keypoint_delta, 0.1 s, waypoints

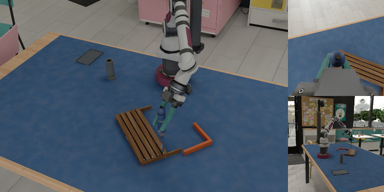R 3 942 1033, -46 80 -37, -63 0 78, 30. Camera 1130, -3 61 79, 100 6 0

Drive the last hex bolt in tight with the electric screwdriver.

R504502503481500525519500479
